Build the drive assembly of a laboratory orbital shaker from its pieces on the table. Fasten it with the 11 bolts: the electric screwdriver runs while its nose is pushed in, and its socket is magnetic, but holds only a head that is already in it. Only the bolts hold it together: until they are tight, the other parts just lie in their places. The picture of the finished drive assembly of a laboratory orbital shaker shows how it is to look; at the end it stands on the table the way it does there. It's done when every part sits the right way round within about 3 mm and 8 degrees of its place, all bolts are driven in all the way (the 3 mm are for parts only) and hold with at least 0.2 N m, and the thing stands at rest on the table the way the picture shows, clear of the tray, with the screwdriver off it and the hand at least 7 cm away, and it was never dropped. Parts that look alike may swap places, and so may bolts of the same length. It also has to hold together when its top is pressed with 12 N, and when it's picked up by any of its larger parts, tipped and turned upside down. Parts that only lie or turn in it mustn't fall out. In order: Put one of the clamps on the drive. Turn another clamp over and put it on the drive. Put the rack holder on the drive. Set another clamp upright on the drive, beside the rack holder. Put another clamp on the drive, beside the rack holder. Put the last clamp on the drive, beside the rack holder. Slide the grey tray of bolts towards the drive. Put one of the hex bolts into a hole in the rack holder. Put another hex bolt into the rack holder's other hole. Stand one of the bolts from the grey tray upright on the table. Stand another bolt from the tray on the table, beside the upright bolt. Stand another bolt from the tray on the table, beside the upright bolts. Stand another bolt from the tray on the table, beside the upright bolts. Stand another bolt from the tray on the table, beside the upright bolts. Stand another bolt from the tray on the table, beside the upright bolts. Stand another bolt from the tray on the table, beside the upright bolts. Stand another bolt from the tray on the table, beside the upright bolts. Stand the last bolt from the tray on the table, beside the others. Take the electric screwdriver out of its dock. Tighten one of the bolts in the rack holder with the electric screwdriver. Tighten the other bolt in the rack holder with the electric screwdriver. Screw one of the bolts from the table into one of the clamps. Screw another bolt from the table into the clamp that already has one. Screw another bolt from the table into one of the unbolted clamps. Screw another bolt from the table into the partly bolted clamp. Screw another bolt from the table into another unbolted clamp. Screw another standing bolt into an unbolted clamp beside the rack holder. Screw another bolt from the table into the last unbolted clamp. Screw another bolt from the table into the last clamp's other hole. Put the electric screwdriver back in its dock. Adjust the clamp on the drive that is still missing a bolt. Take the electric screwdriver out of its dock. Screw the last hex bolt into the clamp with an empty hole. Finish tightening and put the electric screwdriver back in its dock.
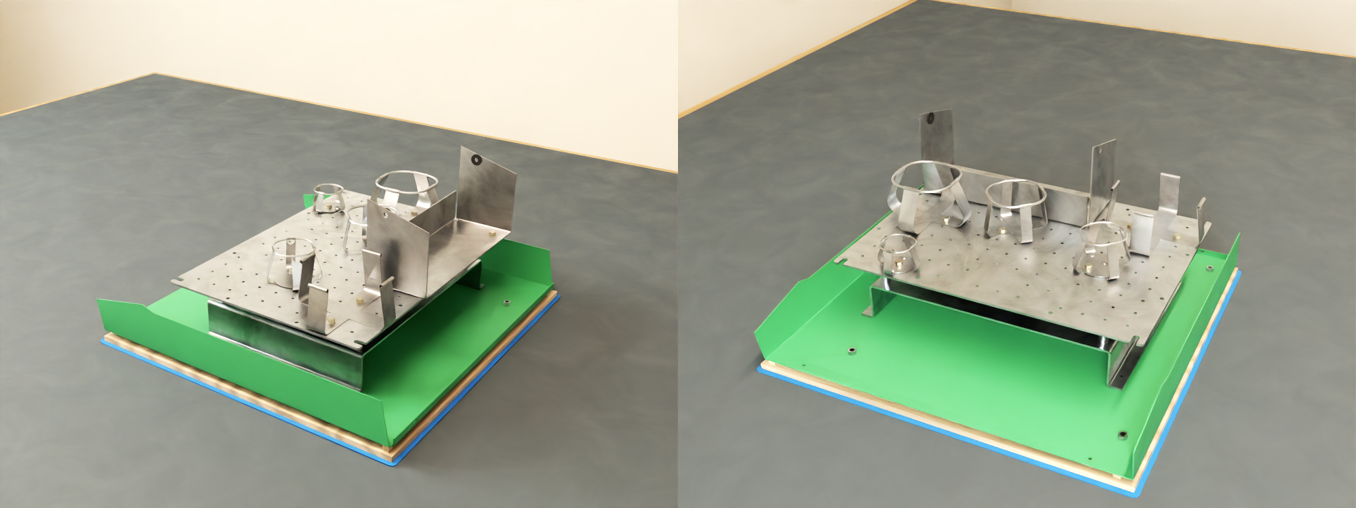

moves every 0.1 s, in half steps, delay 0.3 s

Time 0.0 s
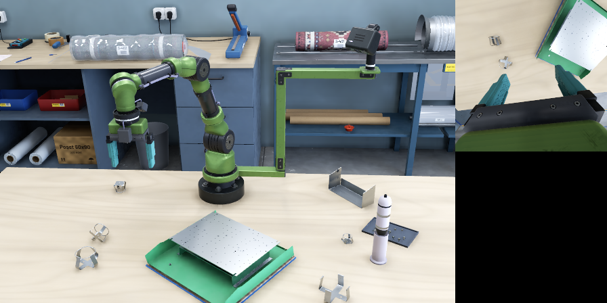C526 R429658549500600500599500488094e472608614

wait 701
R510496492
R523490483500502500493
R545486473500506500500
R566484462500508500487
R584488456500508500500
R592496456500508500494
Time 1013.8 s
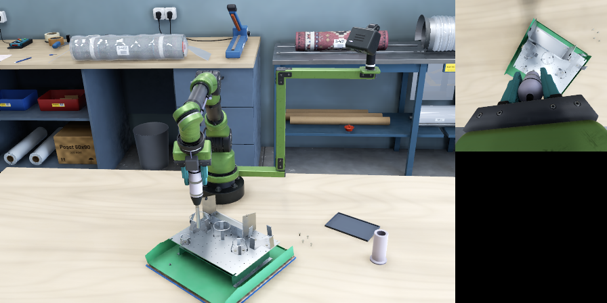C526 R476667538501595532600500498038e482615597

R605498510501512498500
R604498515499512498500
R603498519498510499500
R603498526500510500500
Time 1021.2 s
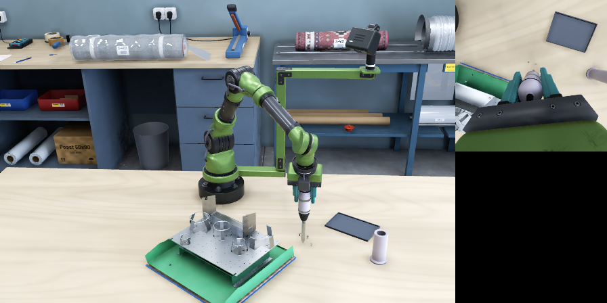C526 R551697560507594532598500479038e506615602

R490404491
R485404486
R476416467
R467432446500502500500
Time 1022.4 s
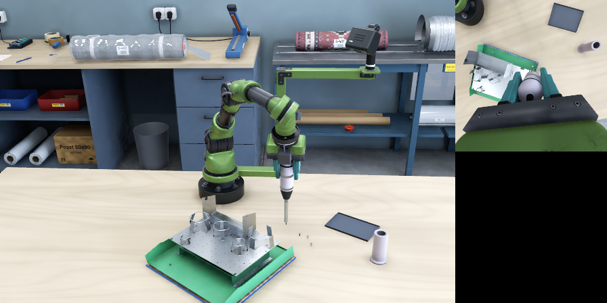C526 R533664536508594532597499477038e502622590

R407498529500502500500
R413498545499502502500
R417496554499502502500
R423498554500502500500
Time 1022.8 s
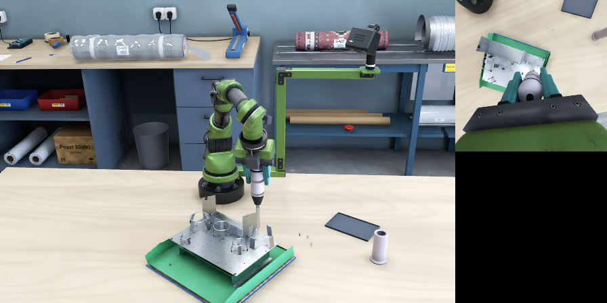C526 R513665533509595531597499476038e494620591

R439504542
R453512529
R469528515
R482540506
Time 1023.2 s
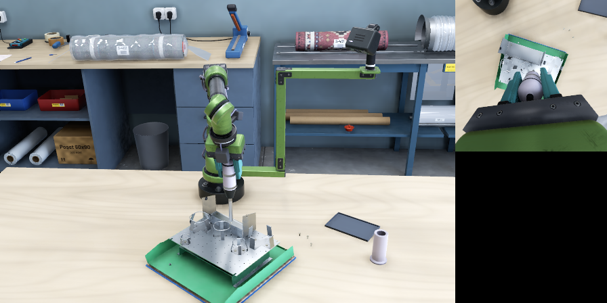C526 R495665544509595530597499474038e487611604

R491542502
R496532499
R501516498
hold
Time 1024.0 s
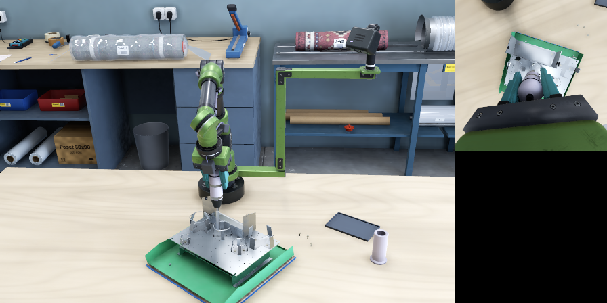C526 R487675548509595531597499474038e485610607

hold
hold
hold
hold
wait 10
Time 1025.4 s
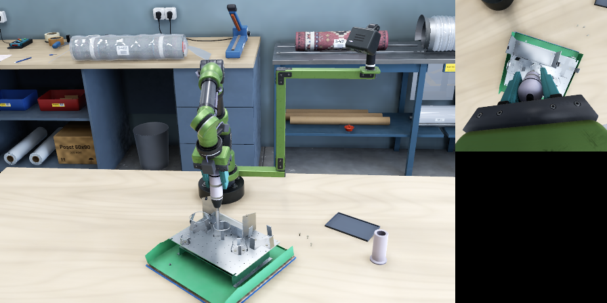C526 R487675548509595530597499474038e485610607

hold
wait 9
R500502500
R500512500499500502500
R500518500
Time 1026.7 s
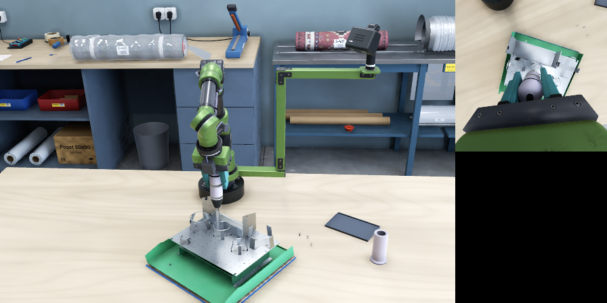C526 R487675548509595530597499474038e485610607

hold
R498502499
hold
hold
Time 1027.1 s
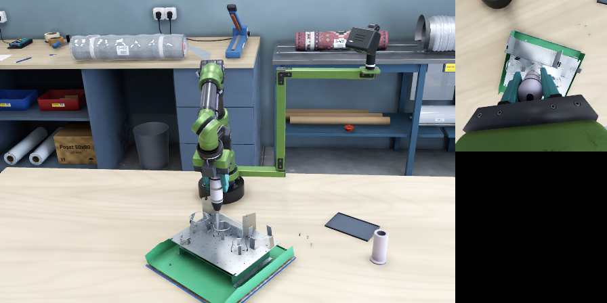C526 R487678548508595530597500474038e485610607

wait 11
R500498500498500499500
R499498502
hold
R500498500
hold
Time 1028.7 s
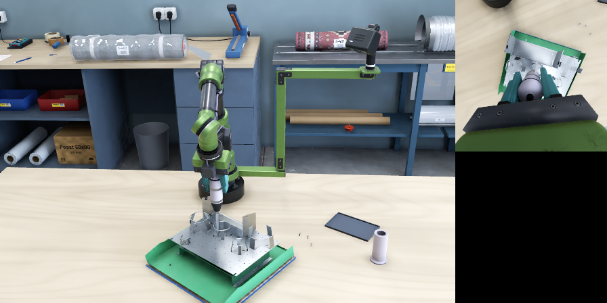C526 R487678548508595530597500474038e485610607

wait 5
R500502500
R500506500
hold
R500500500
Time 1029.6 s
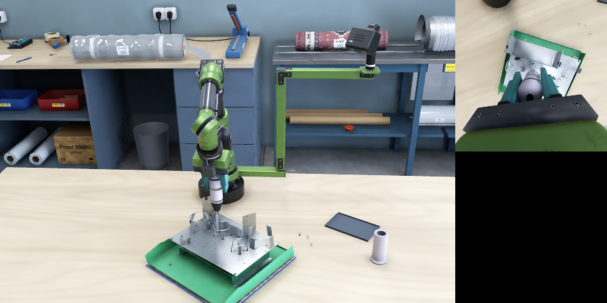C526 R487678548508595530597500474038e485609607

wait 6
R500502500
R500506500
hold
hold
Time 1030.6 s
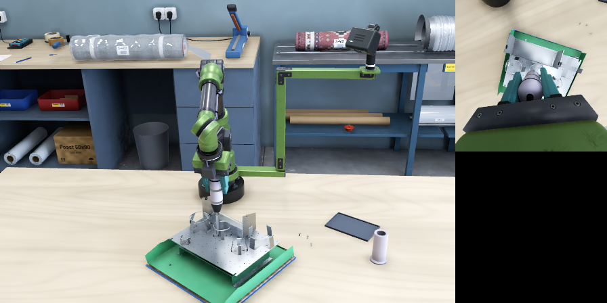C526 R487679548508595530597500474038e485609607

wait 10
R500502500
R500504500
R500506500
R500508500
R500508500
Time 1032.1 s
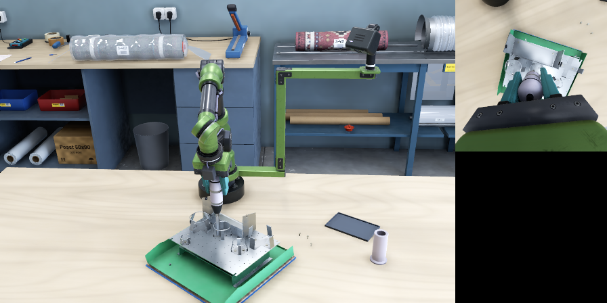C526 R487680548508595529597500474038e485609607

hold
hold
R500506500
hold
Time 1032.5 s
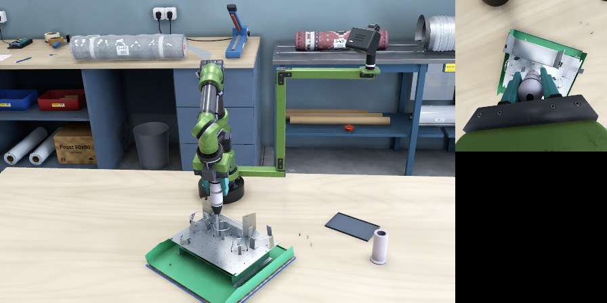C526 R487681548508595530597500474038e485610607

hold
hold
R500506500
hold
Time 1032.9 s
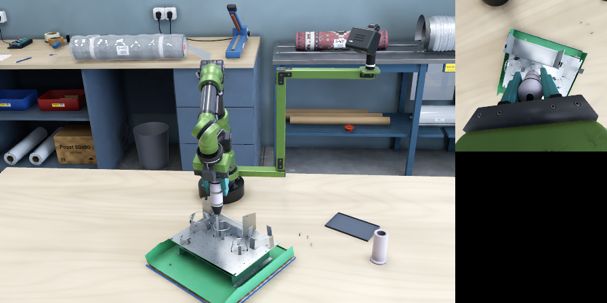C526 R487681548508595530597500474038e485610607

hold
R500506500
hold
hold
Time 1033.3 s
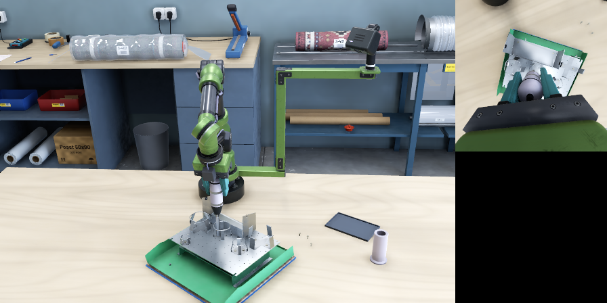C526 R487681548508595530597500474038e485610607

hold
R500506500
hold
hold
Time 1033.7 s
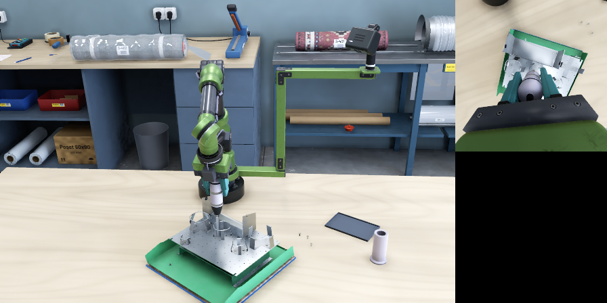C526 R487681548508595530597500474038e485610607

R500506500
hold
hold
hold
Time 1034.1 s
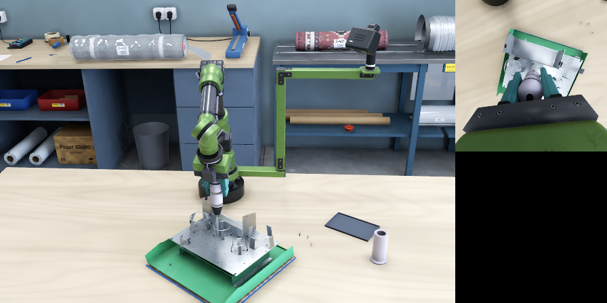C526 R487681548508595530597500474038e485610607

hold
hold
hold
hold
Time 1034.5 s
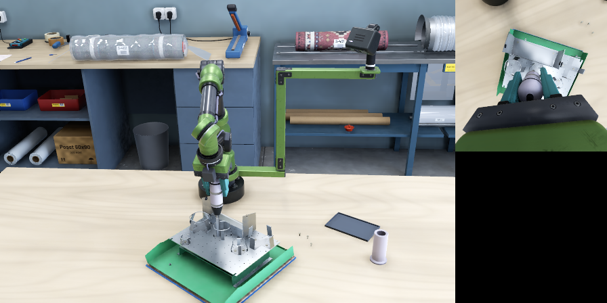C526 R487681548508595530597500474038e485610607

hold
hold
hold
hold
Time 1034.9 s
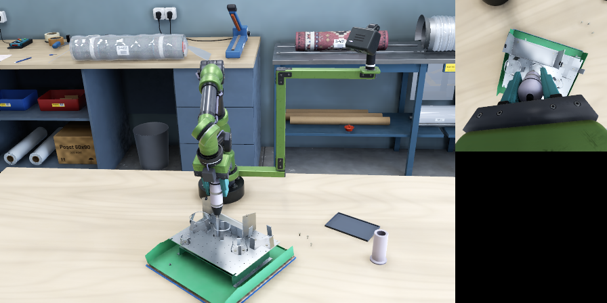C526 R487681548508595530597500474038e485610607

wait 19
R500494500
R500482500
R502464501
R502448501
R501446496
R504450493
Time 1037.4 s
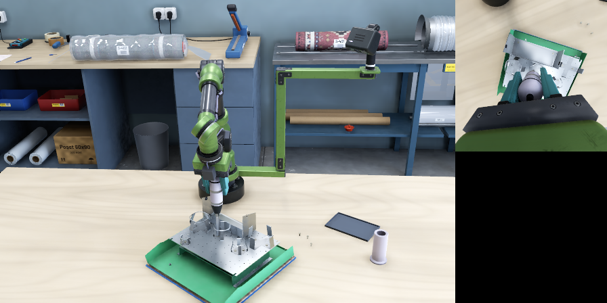C526 R487679548508595530597500474038e485610607

R517460492500502500500
R534472488500504500500
R552484477500506500500
R565494466500508500500
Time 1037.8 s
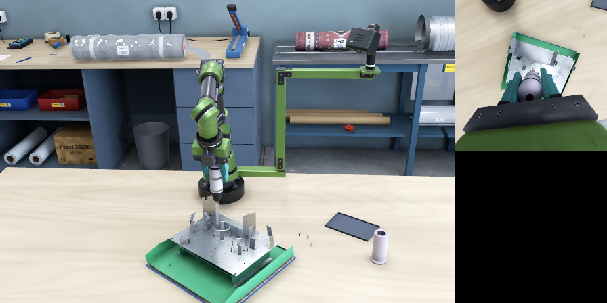C526 R488668547508595529597500474038e485609608

R578498455500510500500
R589498453501510498500
R598500466501512498500
R602500484500512500500
